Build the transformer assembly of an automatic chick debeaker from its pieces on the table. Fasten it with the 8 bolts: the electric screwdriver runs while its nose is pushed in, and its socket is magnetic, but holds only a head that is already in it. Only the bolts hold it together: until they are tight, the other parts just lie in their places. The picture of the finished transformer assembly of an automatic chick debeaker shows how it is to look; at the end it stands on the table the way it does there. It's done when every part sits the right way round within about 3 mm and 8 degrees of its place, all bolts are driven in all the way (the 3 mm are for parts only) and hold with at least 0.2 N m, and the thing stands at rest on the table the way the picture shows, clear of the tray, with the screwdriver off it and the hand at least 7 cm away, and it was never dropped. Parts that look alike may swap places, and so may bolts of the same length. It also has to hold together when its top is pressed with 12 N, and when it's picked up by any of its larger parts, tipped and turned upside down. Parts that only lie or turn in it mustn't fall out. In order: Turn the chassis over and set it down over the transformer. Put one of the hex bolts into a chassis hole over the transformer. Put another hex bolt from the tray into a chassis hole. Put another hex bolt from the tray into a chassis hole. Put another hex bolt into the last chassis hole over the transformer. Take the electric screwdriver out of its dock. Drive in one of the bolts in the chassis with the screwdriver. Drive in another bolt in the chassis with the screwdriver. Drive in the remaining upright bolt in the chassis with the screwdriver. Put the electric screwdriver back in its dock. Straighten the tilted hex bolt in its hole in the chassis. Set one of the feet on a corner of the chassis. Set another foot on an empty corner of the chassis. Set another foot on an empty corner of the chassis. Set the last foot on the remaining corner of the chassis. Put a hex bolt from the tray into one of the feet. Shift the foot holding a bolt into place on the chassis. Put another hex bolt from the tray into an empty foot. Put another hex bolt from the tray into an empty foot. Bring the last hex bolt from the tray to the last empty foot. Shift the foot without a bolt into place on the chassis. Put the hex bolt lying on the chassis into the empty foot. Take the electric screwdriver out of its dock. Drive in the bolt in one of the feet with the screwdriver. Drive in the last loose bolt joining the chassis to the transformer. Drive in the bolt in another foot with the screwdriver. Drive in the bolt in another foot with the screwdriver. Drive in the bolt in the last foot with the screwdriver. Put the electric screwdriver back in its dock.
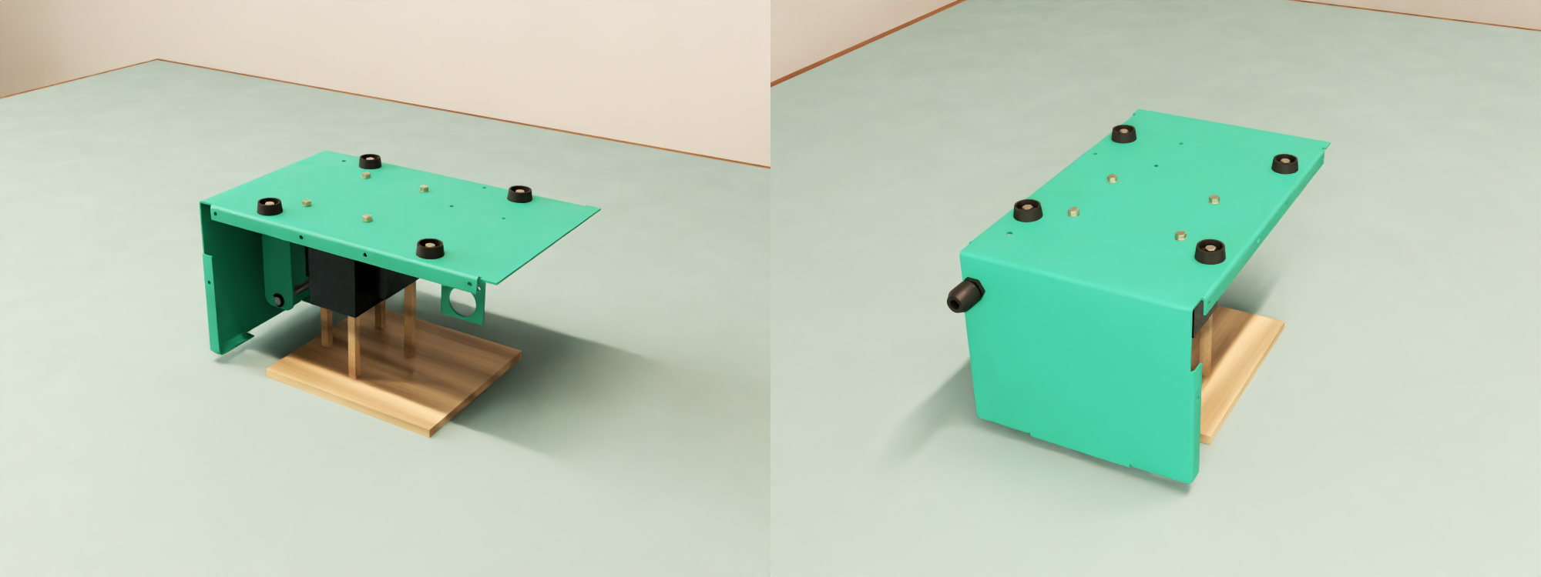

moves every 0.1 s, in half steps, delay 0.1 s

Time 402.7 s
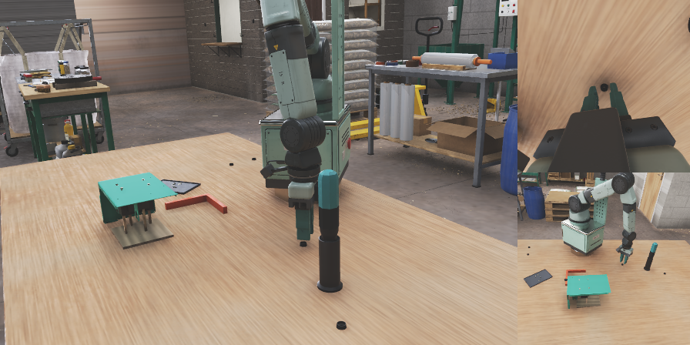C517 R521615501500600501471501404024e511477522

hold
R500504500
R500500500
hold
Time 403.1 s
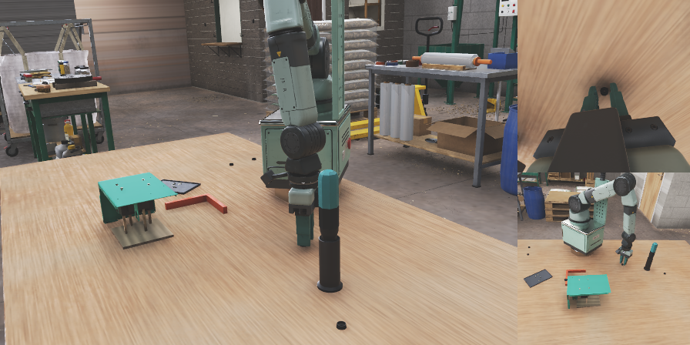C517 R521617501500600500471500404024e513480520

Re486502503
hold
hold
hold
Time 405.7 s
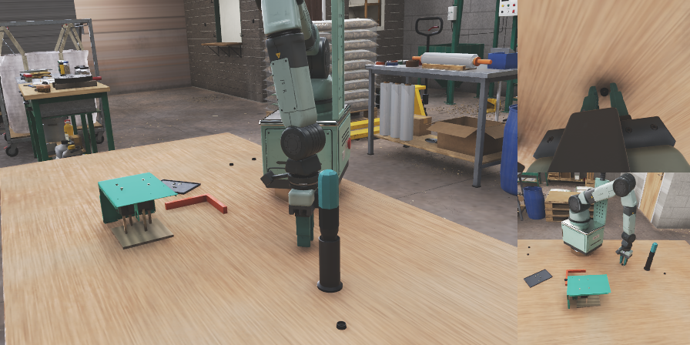C517 R521618501500600500471500404024e512480519

R500504500
R500504500500500500497
hold
hold
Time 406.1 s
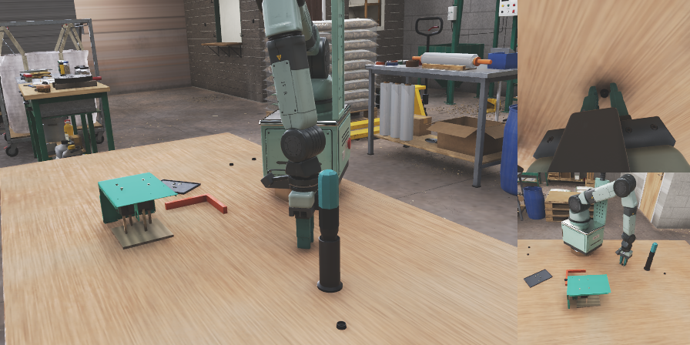C517 R521619501500600500471500404024e512481519

R500500500500500500497
hold
R500500500500500500497
hold
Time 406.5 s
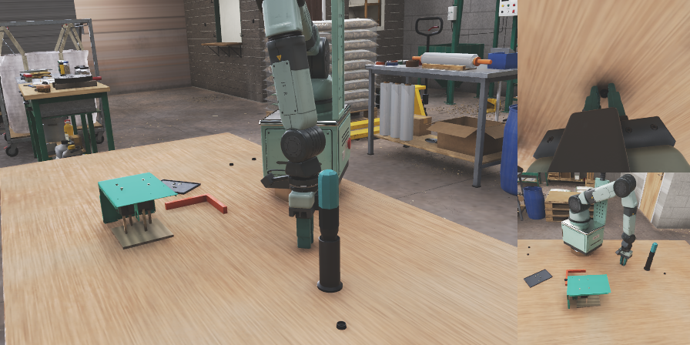C517 R521619501500600500471500404015e512481519

R500500500500500500497
hold
hold
hold
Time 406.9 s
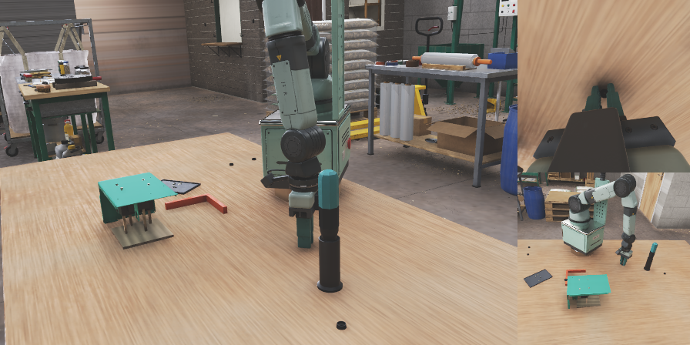C517 R521619501500600500471500404015e512481519

hold
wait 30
R500498500
R500488500
R497476501
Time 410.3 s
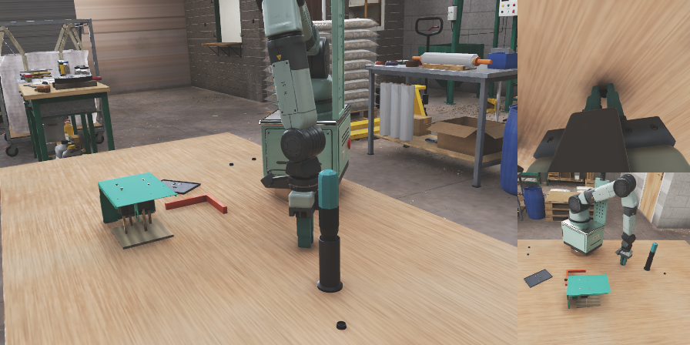C517 R521618501500600500471500404015e512480520

R492460502500504500500
R478448505500508500500
R450452511500520500500
R426462517500530500500
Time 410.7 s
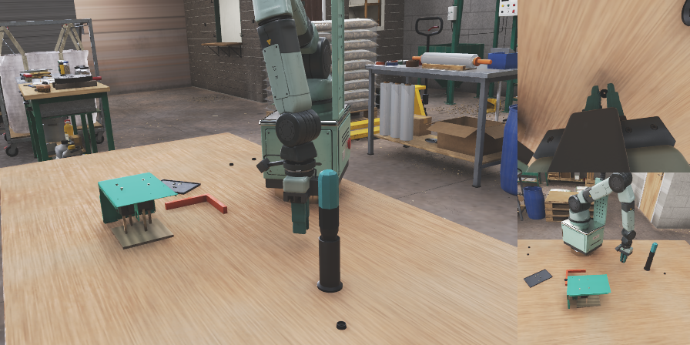C517 R515608502500600500464500407015e504473527

R413472521500534500500
R410476523501536498500
R411476522501536498500
R408474522500536500500
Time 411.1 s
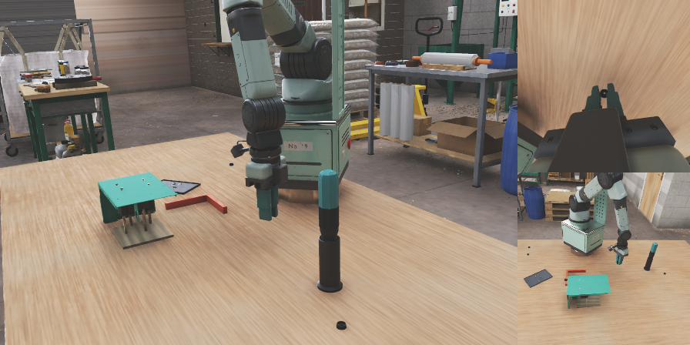C517 R496602507500600500440501420015e489469538

R410472523500536500500
R408468522500536500500
R409464521500536500500
R412462520500536500500
